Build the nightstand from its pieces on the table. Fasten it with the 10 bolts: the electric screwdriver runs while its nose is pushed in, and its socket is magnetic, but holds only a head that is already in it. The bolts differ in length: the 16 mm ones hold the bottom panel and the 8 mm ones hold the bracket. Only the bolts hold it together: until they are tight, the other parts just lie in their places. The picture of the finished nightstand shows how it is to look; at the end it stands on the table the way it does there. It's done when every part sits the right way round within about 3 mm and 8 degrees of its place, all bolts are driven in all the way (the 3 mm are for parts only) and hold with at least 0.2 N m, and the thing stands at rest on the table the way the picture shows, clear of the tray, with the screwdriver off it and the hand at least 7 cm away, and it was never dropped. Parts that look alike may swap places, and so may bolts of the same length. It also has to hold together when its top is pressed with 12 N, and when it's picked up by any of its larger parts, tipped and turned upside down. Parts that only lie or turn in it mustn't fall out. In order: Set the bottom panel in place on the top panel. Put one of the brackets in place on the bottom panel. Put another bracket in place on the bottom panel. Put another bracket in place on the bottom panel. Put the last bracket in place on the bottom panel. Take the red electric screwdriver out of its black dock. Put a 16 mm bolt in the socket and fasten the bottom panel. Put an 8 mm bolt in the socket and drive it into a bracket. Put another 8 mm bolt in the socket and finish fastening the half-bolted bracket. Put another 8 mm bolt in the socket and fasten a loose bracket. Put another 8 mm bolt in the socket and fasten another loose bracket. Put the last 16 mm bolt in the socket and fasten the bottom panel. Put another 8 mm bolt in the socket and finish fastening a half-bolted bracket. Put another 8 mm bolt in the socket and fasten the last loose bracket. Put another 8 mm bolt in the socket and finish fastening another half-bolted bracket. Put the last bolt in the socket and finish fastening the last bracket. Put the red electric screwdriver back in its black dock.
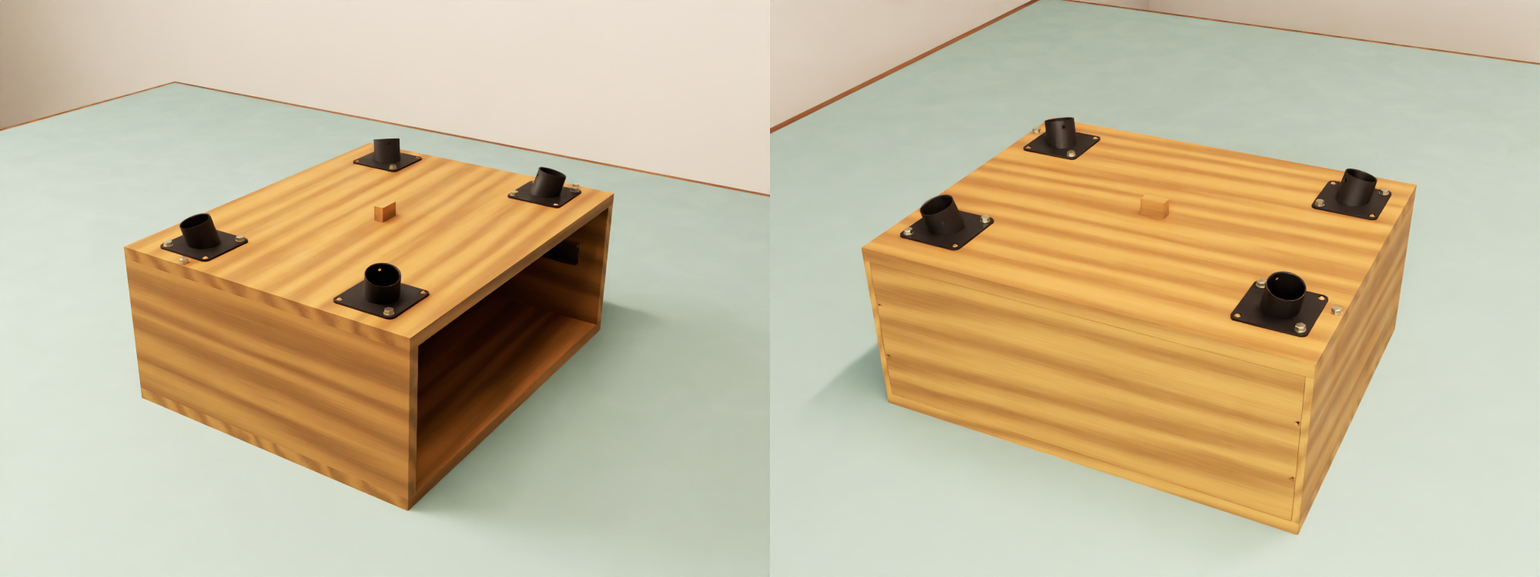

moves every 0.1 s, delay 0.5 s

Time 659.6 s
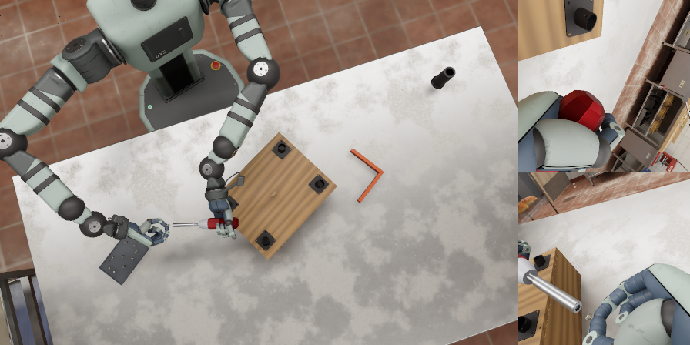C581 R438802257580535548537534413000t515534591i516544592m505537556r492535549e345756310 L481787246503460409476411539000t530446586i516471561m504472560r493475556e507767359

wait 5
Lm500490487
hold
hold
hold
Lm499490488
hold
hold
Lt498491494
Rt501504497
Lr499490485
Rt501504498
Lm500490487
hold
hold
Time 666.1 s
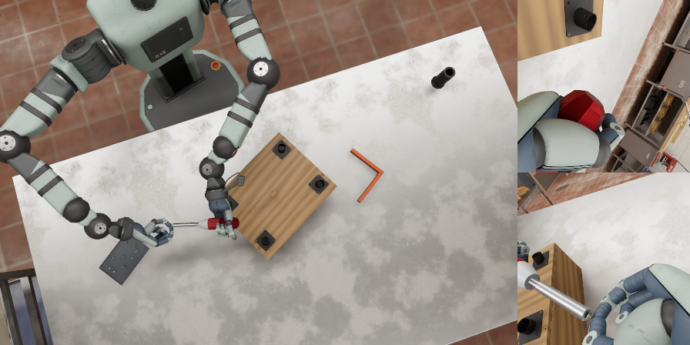C581 R441802257579535550534543416000t515534590i516544592m505537556r492535549e348753308 L481787246503460409476411539000t530446586i516471561m504472560r493475556e507767359

R501497501500500515500
R501496502500500515500
R500497502503499514500
R500497501508498511500
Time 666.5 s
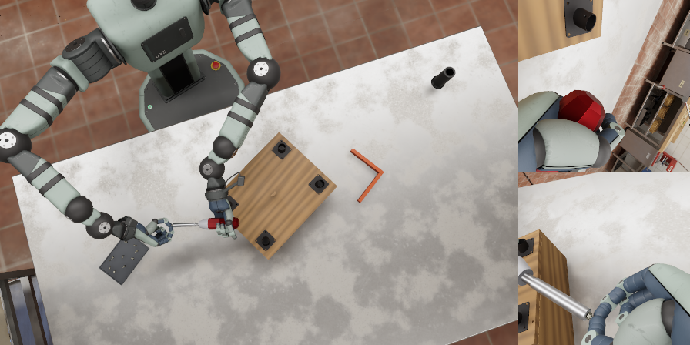C581 R441801258572549549525548416000t516533591i516544592m505537556r492535549e352746307 L481787246502460409476411539000t530446586i516471561m504472560r493475556e507767359

R501498501511498509500 Lm501490488
R501499501511497507500
R501500502506498506500
R501499502496501504500
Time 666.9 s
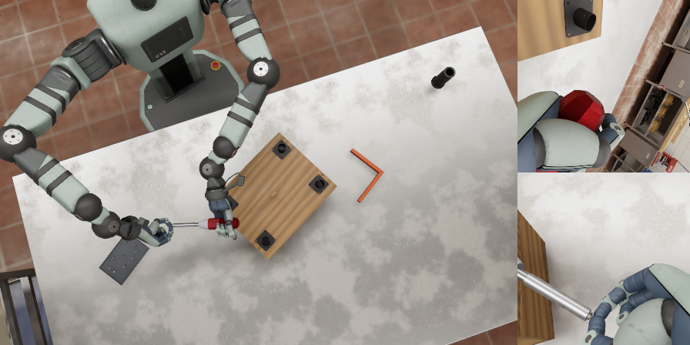C581 R440801258560563549514553416000t516533591i516544592m505537556r492535549e361738306 L481787246502460409476411539000t530446586i516471561m504472560r493475556e507767358

R500498503487503503500e490497503 Lt499491494
R499497504483503503500t500504498 Lm500490488
R499497504482503503500
R501498503482503502500
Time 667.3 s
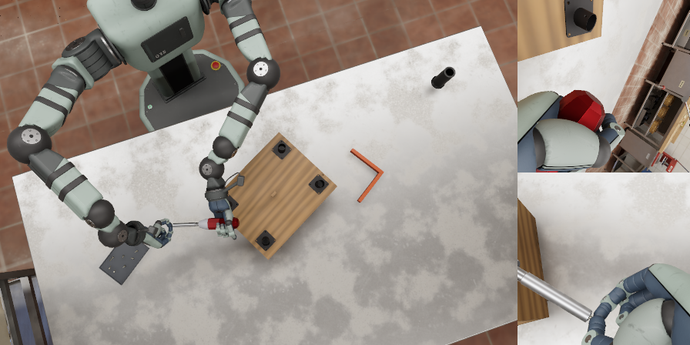C581 R440800258549563560508565425000t516533591i516544592m505537556r492535549e373733304 L481787246502460409476411539000t530446586i516471561m505472560r493475556e507767358

R502498502487503503500
R501498502496501504500
R501499502504500505500
R501499501509499505500
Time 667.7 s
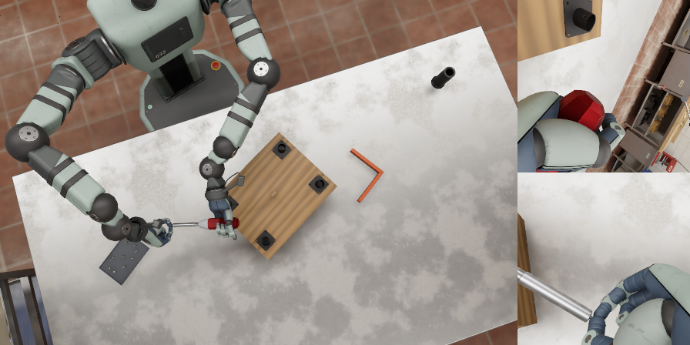C581 R440800258547573549503555416000t516533591i516544592m505537556r492535549e370731305 L481786246502459409475411539000t531446586i516471561m505472560r493475556e507766358

R500499501509499504500 Li501491485
R497499501505499502500 Lt498491494
R493500502 Lm499490488
R490501502
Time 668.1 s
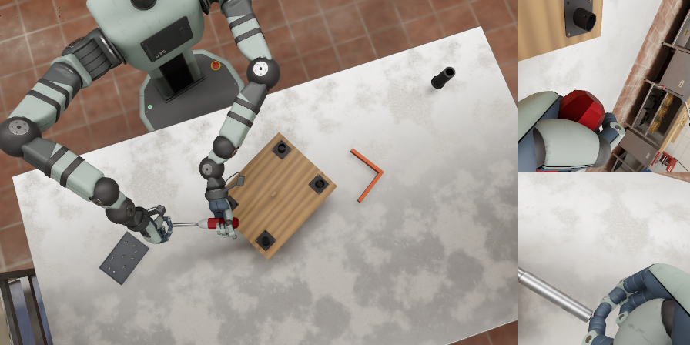C581 R440800257545583534498539408000t515533591i516544592m505537556r492535549e368729307 L481787246502460409476411539000t531446586i516471561m505472560r493475556e507766358

R490501502 Lt497491494
R492500501
R496499501500500500500
R498499502t499503498i500497498 Lm500490488
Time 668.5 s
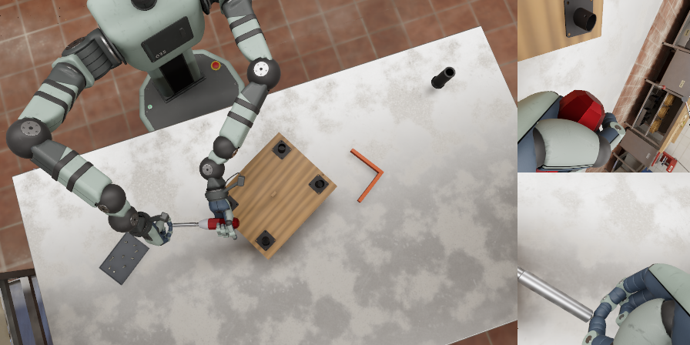C581 R440800257540581543496549413000t515533591i516544592m505537556r492535549e374728306 L481787246502460409476411539000t531446586i516471561m505472560r493475556e507766358

hold
R500499502
hold
hold
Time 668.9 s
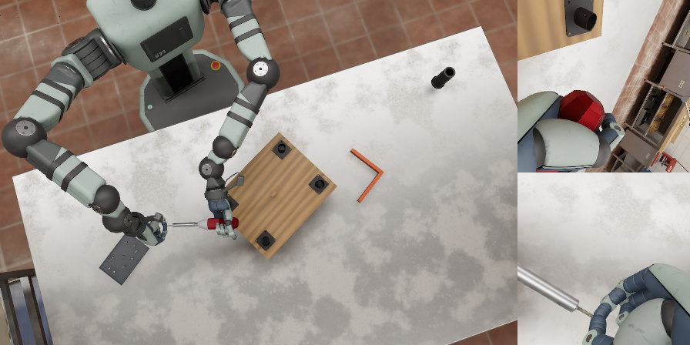C581 R436801258540581543496549413000t515534590i516543592m505537556r492535549e371728307 L481787246503460409476411539000t530446586i516471561m504472560r493475556e507766358

Lm501490488
hold
hold
Li502491484
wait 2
Lm500490488
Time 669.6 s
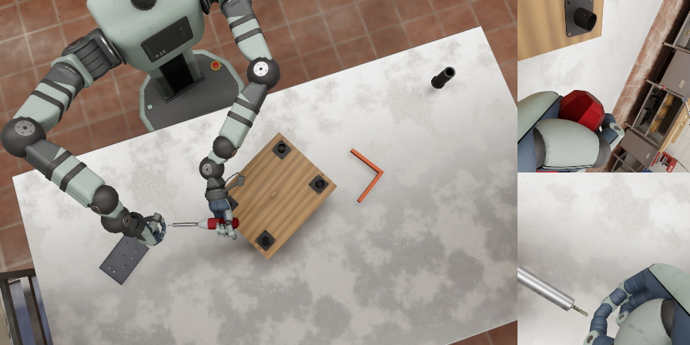C581 R435801258540581544496549413000t514534590i516543592m505537556r492535549e370728307 L481787246503460409476411539000t530446586i516471561m505472560r493475556e507766358

hold
hold
hold
hold
Lt499491494
hold
Lr499490487
hold
Lm499490488
hold
hold
hold
hold
Lt498491495m500490488
Lr499490486
hold
hold
Lt497490494
hold
Lm501490488
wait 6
Lm500490488
Lt498490493
hold
hold
hold
hold
hold
Lm499490488
hold
hold
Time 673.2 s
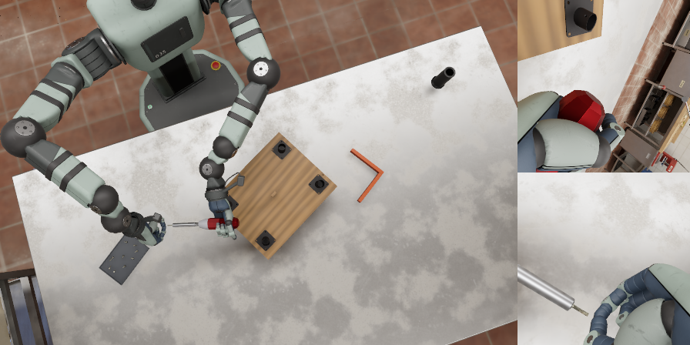C581 R435801258540581544496549413000t514534590i516543592m505537556r492535549e371728307 L481787246503460409476411539000t530446586i516471561m505472560r492475556e507766358

hold
hold
hold
Lm500490488
hold
hold
hold
Lm501490488
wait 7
Lm500490488
Lt499491494
hold
hold
R499497501t500502499i500499499m500499501r500500501 L501498502
R498496500499499500500t500499500i500502500m500499503r500499504 L502498502500500500500
R500496500496495500500t500497500i499505500m500500504r500498506 L501496503500501496500m499490488
R503498501492490500500t500496500r500499505 L500493504500502492500
R509501502487484500500m500501503 L497489507499502485500
R516503504483479499500 L494487509498503479500
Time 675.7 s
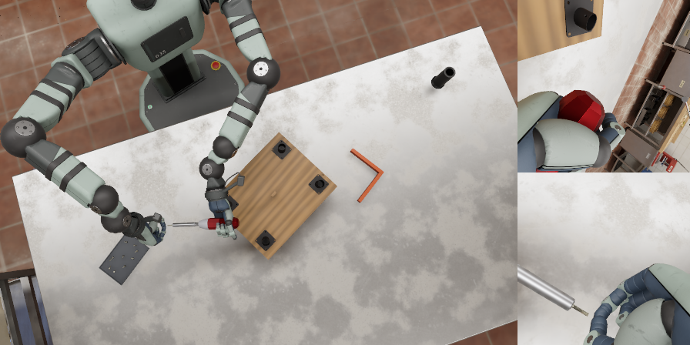C581 R435801258540581544496549413000t514534590i516543592m505537556r492535549e371728307 L481787246503460409476411539000t531446586i516471561m505472560r492475556e507766358

R522505505480475499500 L490484511497504474500t498491494
R524507506478474499500m500500501 L488482512497505471500
R524508507478473499500 L487481512497505469500
R523509507478473499500e502509494 L487481511497505469500m500490488
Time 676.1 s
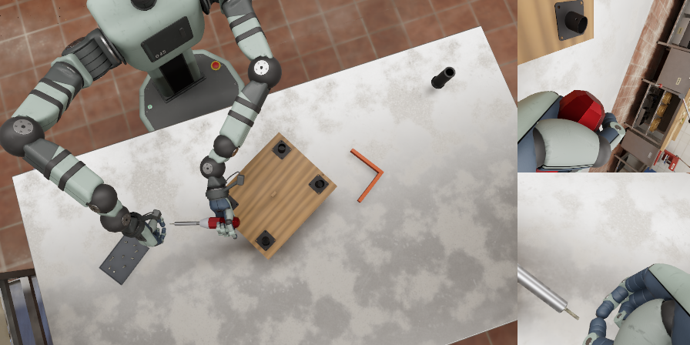C581 R436800257535584541506542409000t514532590i515547592m505537560r492534555e370728307 L481785247497459409469414540000t531446586i516471561m504472560r492475556e508765359

R523509507478473499500m500499501 L486481511497505469500t497491494
R523509507478473499500 L486481512497505469500
R521508507480475499500 L487481512497505469500m501490488
R519507506482478499500 L487481512497505470500r500490485
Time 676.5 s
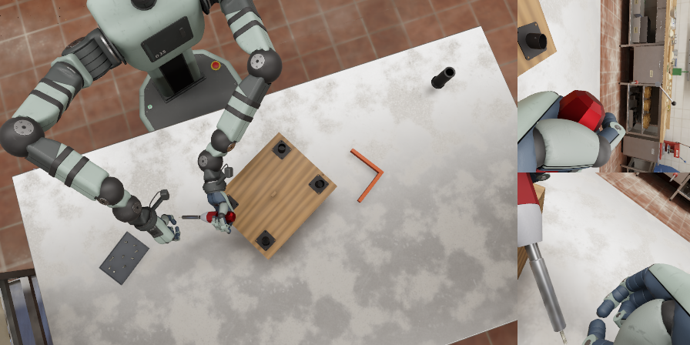C581 R443803258525593527535518408000t514531590i515548592m505537561r492534555e370728307 L477780251478460411444431545000t531446586i516471561m504472560r492475556e508756359

R514505505486484499500 L489484511497504473500
R509503504491490500500 L491490509497503478500
R504501502496495500500 L494498506498502485500
L496505505500502492500r499490486
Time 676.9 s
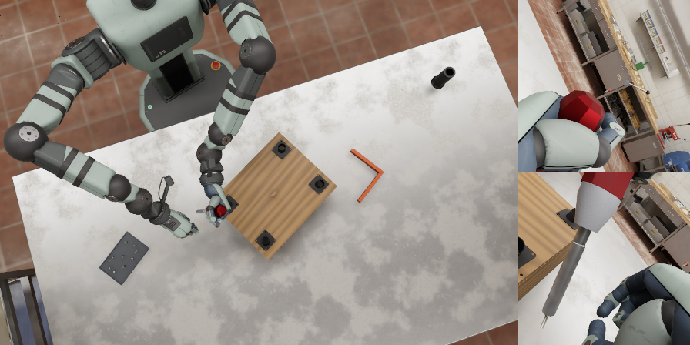C581 R454808259519598502573488432000t514530590i515548592m506536562r492534555e371731305 L469772256453473416421470554000t530446586i516471561m504472560r492475556e503743360

L498508503500501496500e499507497
L500508502
L501506502
L500503502
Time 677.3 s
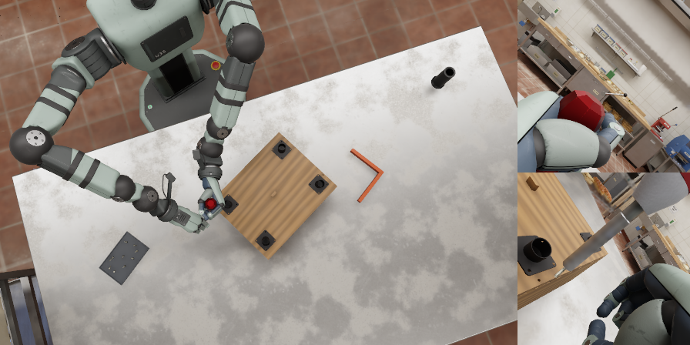C581 R460810260520597489585477452000t514530590i515548592m506536563r492534555e373734303 L464767259441489420419503559000t530446586i516471561m505472560r493475556e496731363

L500501502
Lm500490488
hold
hold
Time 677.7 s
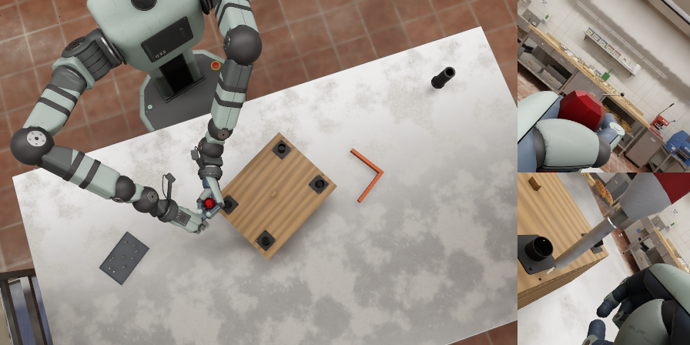C581 R460811260520597489585477453000t514530590i515548592m506536563r492534555e373734303 L464771260440492421420507560000t530446586i516471561m505472560r493475556e494732362

hold
hold
hold
hold
Lm499490488
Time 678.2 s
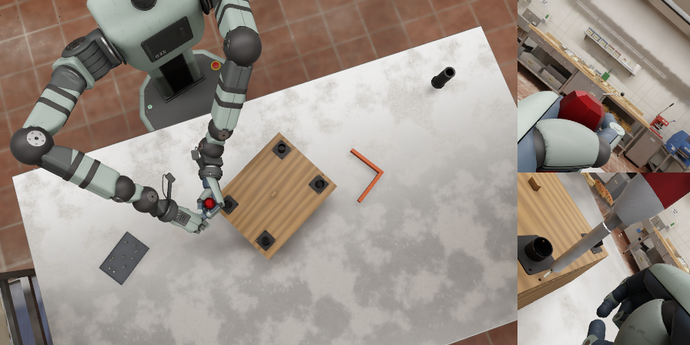C581 R460810260520597489585477453000t514530590i515548592m506536563r492534555e373734303 L464772260440492421420507560000t530446586i516471561m505472560r493475556e494733362

hold
hold
hold
hold
Lm500490488
hold
Lt498491495
Lm501490488
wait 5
Lr499490487
hold
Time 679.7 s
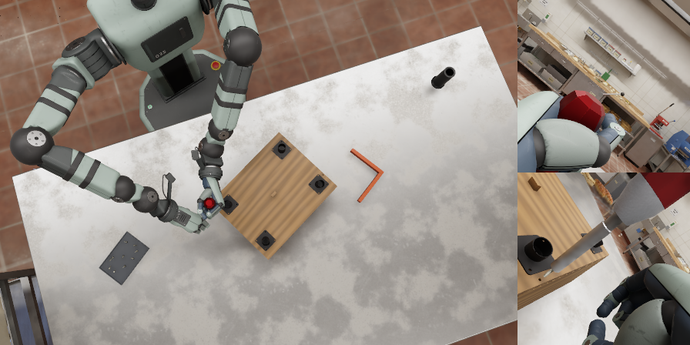C581 R460810260520597489585477453000t514530590i515548592m506536563r492534555e373734303 L464772260440492421420507560000t530446587i516471561m505472560r493475556e494733362

hold
Lt499490493
hold
hold
Lm500490488
hold
Lt498491494
hold
hold
hold
hold
hold
Lt497491494m499490488
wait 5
Lm500490488
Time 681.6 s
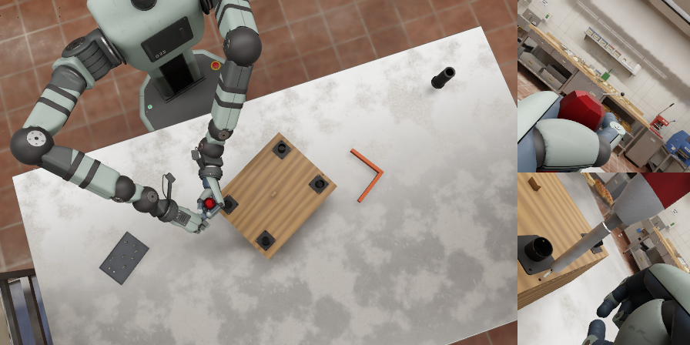C581 R460810260520597489585477453000t514530590i515548592m506536563r492534555e373734303 L464772260440492421420507560000t531446586i516471561m505472560r493475556e494733362

hold
L500499502m501490488
L501500501
L501501501
L502502501
L502503501
L501503501
L500502501
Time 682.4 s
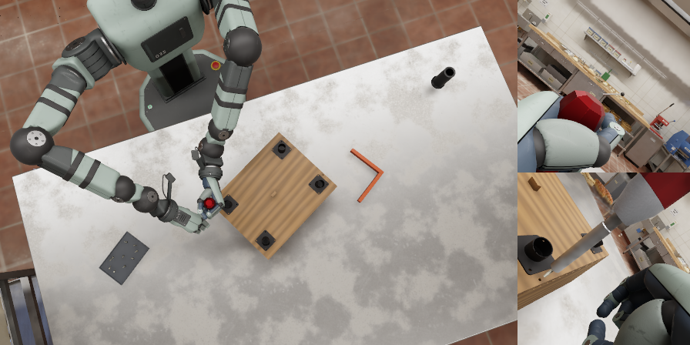C581 R460810260520597489585477453000t514530590i515548592m506536563r492534555e373734303 L464772260440492421420507560000t530446586i516471561m505472560r493475556e494733362

L500502502
L500502502
hold
L501502502
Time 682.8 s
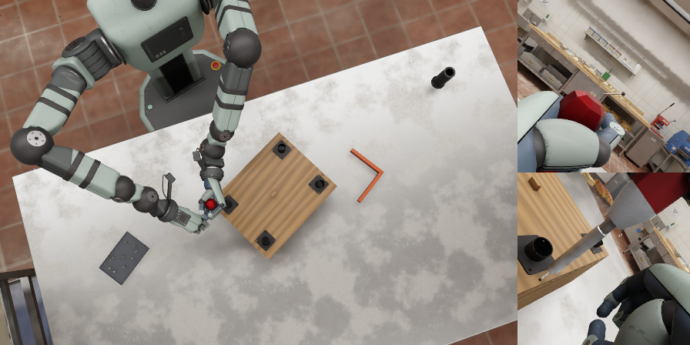C581 R460810260520597489585477453000t514530590i515548592m506536563r492534555e373734303 L464774260440492421420507560000t530446586i516471561m505472560r493475556e494734361

hold
hold
hold
hold
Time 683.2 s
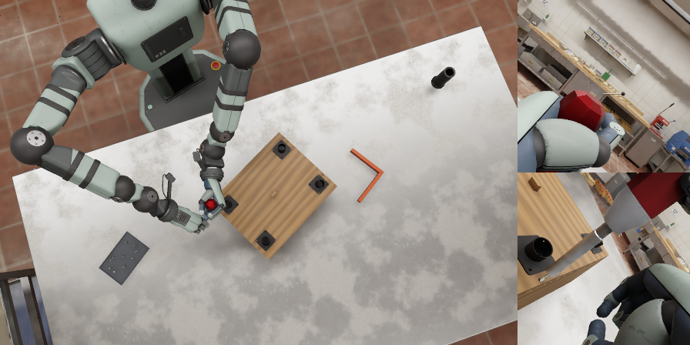C581 R460810260520597489585477453000t514530590i515548592m506536563r492534555e373734303 L464775260440492421420507560000t530446586i516471561m505472560r493475556e494735361

hold
hold
Lm499490487
Li501491484
hold
hold
Lm500490488
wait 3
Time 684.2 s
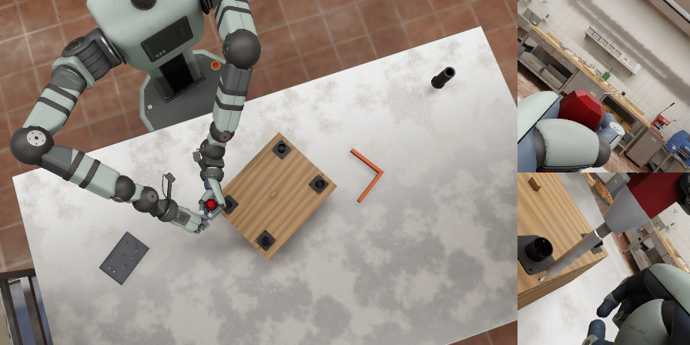C581 R460810260520597489585477453000t514530590i515548592m506536563r492534555e373734303 L464775260440492421420507560000t530446586i516471561m504472560r493475556e494735361

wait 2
L500500502
L500498502
L501497502i502491484m501490488
L501496502
hold
L500498503
L500500502
L500502502m500490488
L500502501
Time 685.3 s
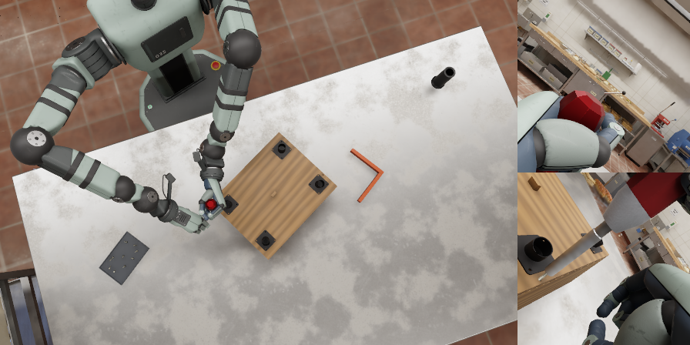C581 R460811260520597489585477453000t514530590i515548592m506536563r492534555e373734303 L464775259440492421420507560000t530446586i516471561m505472560r492475556e494735361

L500502502
hold
hold
hold
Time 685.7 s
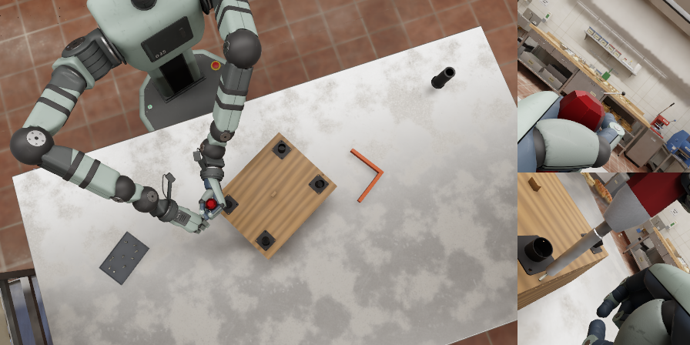C581 R460810260520597489585477453000t514530590i515548592m506536563r492534555e373734303 L464775260440492421420507560000t530446586i516471561m505472560r493475556e494735361

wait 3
Lr500490486
hold
hold
L500500501e505506498
L500501501r499490486
L501501502e506508498
L500501502
L500501502
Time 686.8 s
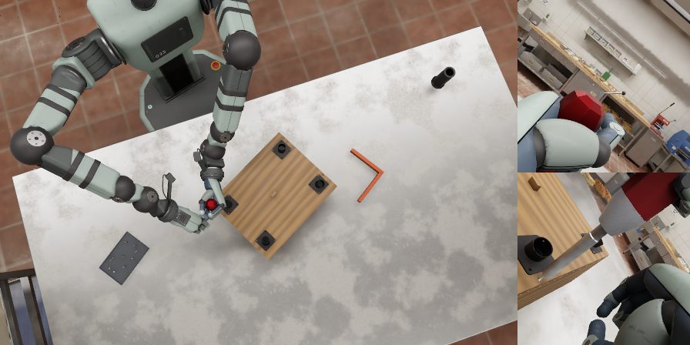C581 R460810260520597489585477453000t514530590i515548592m506536563r492534555e373734303 L464776260440492421420507560000t530446586i516471561m505472560r493475556e494735360

Lm499490488
hold
hold
hold
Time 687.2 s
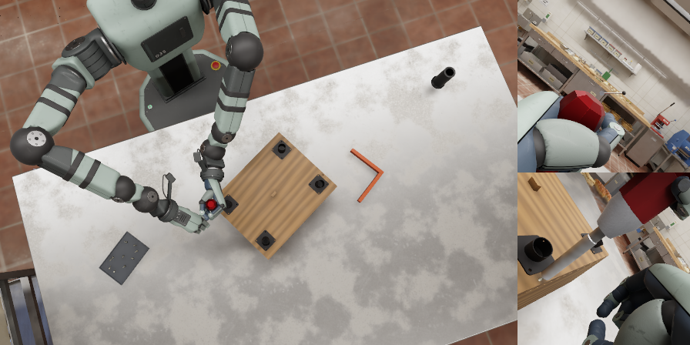C581 R460811260520597489585477453000t514530590i515548592m506536563r492534555e373734303 L464777260440492421420507560000t530446586i516471561m505472560r493475556e496737360

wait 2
Lm500490488
hold
L501501502
L501503502t499491494m501490489
L500504502
L500504502
L500504502
L500504502m500490488
hold
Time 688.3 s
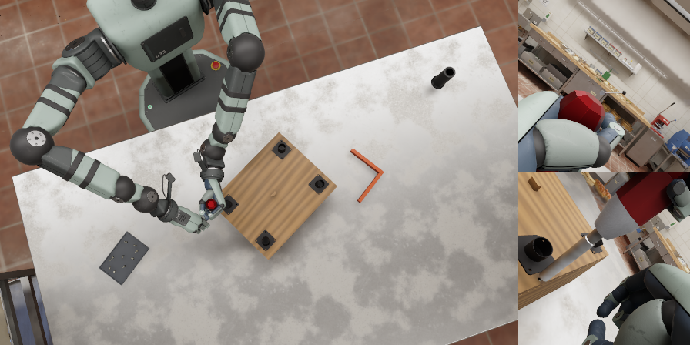C581 R460810260520597489585477453000t514530590i515548592m506536563r492534555e373734303 L464777260440492421420507560000t530446586i516471561m504472560r493475556e496738360

hold
hold
hold
Le506509498
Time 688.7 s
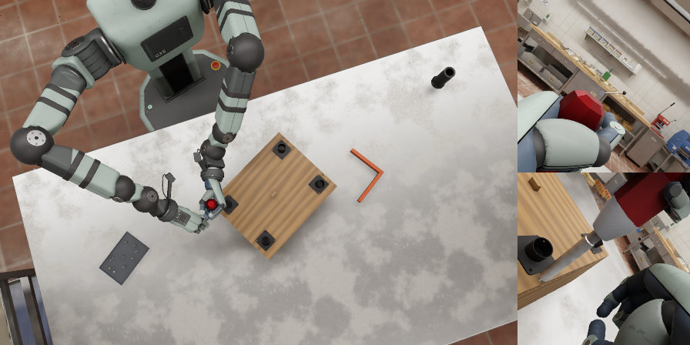C581 R460810260520597489585477453000t514530590i515548592m506536563r492534555e373734303 L464778260440492421420507560000t531446586i516471561m505472560r493475556e496738360

L501504502r499490486
Lt497491495
L500504502
Lm499490488
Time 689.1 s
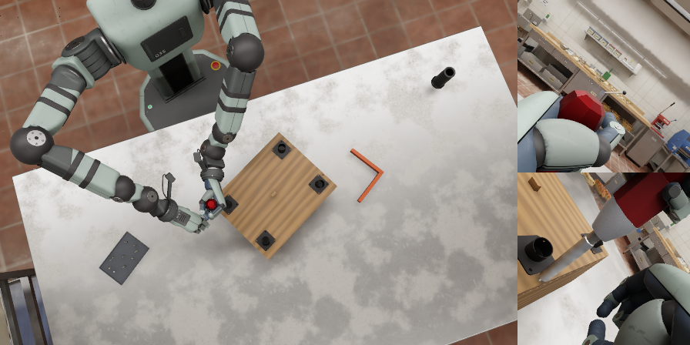C581 R460810260520597489585477453000t514530590i515548592m506536563r492534555e373734303 L464778260440492421420507560000t531446586i516471561m505472560r493475556e496738360

L500505502
hold
hold
hold
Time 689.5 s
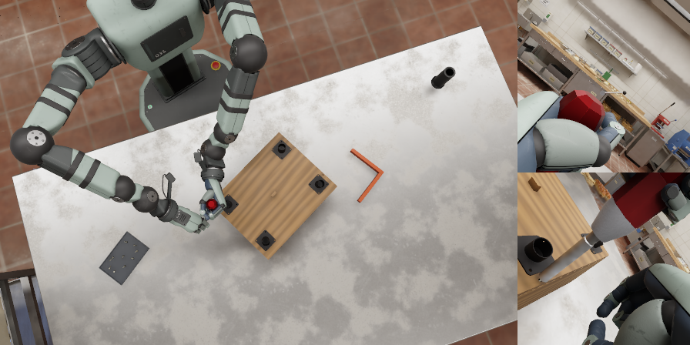C581 R460810260520597489585477453000t514530590i515548592m506536563r492534555e373734303 L464778260440492421420507560000t531446586i516471561m505472560r493475556e498740360

hold
L500505502m500490488
hold
hold
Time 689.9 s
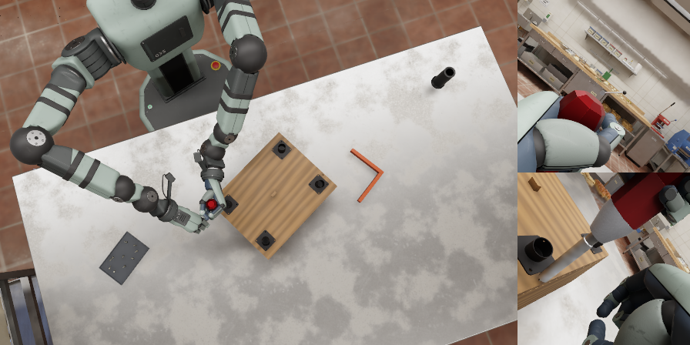C581 R460810260520597489585477453000t514530590i515548592m506536563r492534555e373734303 L464779260440492421420507560000t530446586i516471561m504472560r493475556e498740360

hold
hold
L500505502
hold
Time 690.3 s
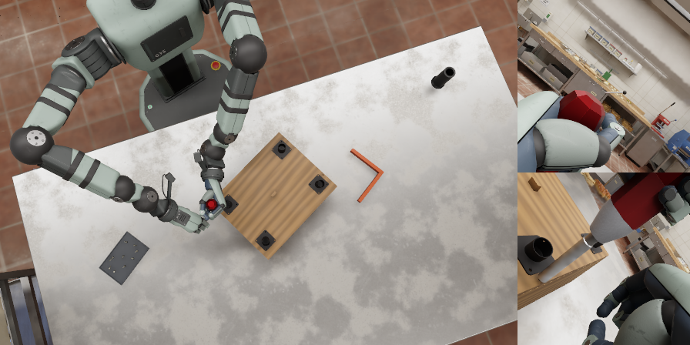C581 R460810260520597489585477453000t514530590i515548592m506536563r492534555e373734303 L464779260440492421420507560000t530446586i516471561m504472560r493475556e498740360

hold
hold
hold
L501505502
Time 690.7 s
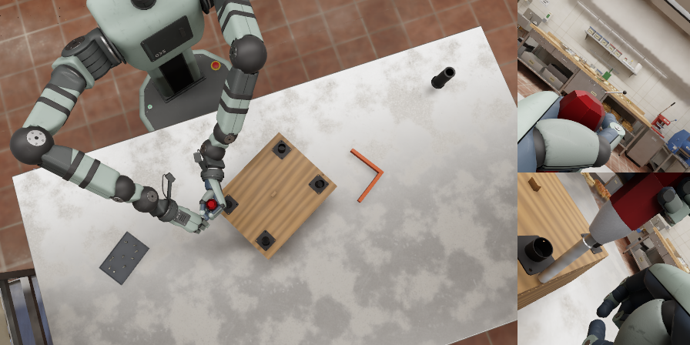C581 R460810260520597489585477453000t514530590i515548592m506536563r492534555e373734303 L464779260440492421420507560000t530446586i516471561m504472560r493475556e498740359

Lm501490488
hold
hold
hold
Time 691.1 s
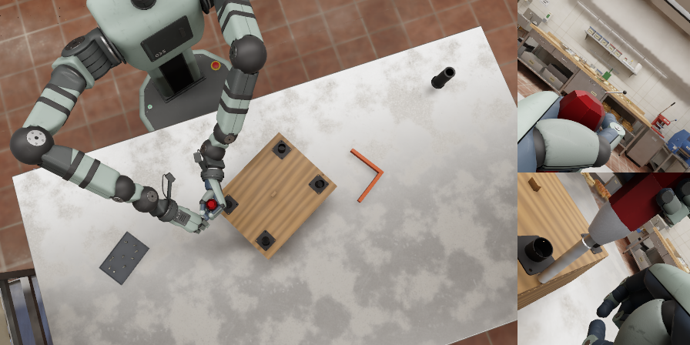C581 R460810260520597489585477453000t514530590i515548592m506536563r492534555e373734303 L464779260440492421420507560000t530446586i516471561m504472560r493475556e498740359

Lr498490486
L500505502
hold
R496501499501501500500 Lm499490487
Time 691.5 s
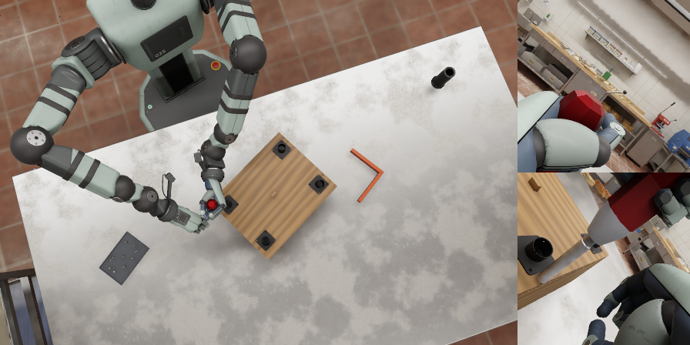C581 R460810260520597489585477453000t514530590i515548592m506536563r492534555e373734303 L464779260440492421420507560000t530446586i516471561m505472560r493475556e498740359

R489505497502502499500
R479510492505504498500 Lt498491494r499490486
R471514488507505498500
R464517484509507498500 L500505501
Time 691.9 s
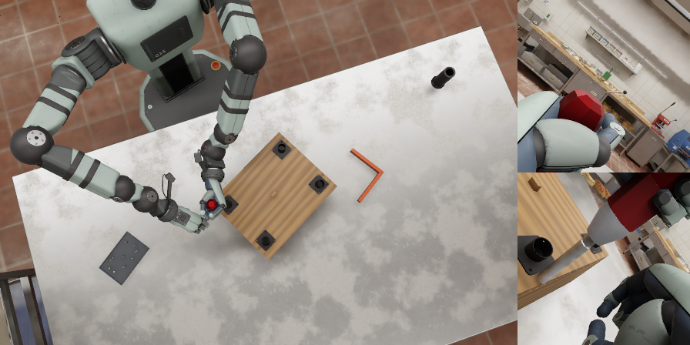C581 R460810260520597489585477453000t514530590i515548592m506536563r492534555e373734303 L464779260440492421420507560000t530446586i516471561m505472560r492475556e498740359

R459520482510508497500
R456521482510508497500e477522502 Lm500490488
R456521482510508497500 Lr500490486
R456521482510508497500
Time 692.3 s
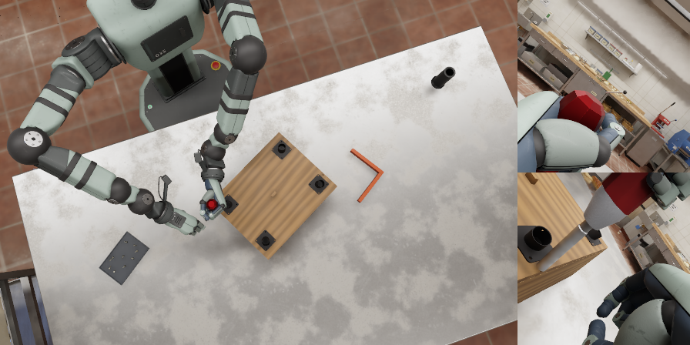C581 R455813258522597492583477449000t514530590i515548592m506536563r492534555e369736303 L464780260440492421420507560000t530446586i516471561m504472560r492475556e497741359

R457521482510509497500
R458521482510509497500
R457521482510508497500 L501505502i501491484
R457521482510508497500
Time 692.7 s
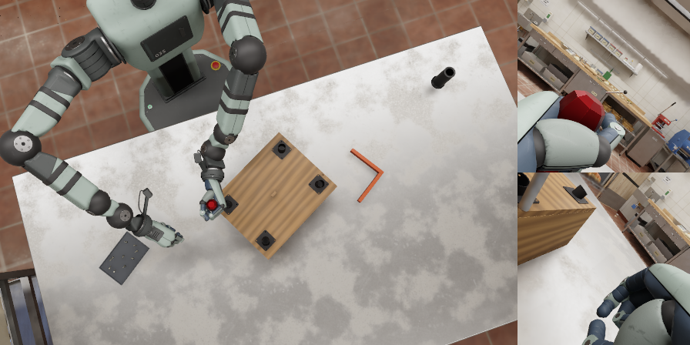C581 R438821251525597503576482438000t514530590i515548592m506536563r492534555e360744304 L464780260440492420420507559000t531446586i516471561m504472560r492475556e498741359

R458520482510508497500 L500505502
R461519484509508498500
R466516487508507498500
R476511491505505498500
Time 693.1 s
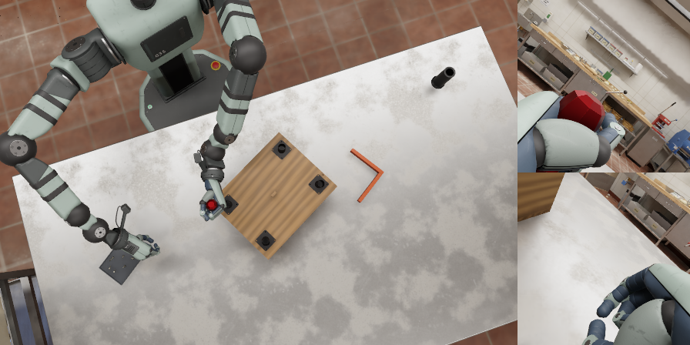C581 R419830243531594514567489426000t514530590i515548592m506536563r492534555e354751305 L464780260440492420420507560000t531446586i516471561m504472560r493475556e498741359

R485507495503503499500
R493503498
Lr499490486
hold
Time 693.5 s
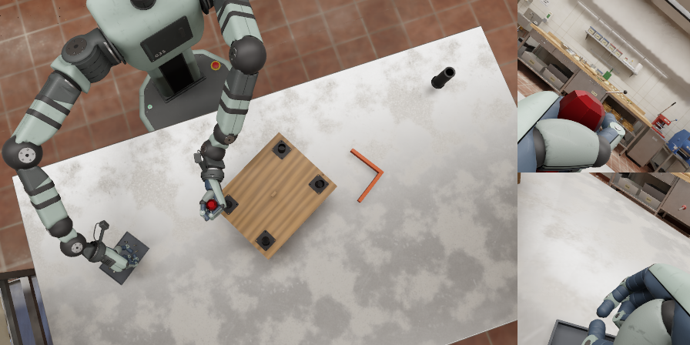C581 R401839236537590524557498418000t514530590i515548592m506536563r492534555e354760304 L464780260440492420420507560000t531446586i516471561m504472560r493475556e498741359

hold
hold
hold
hold
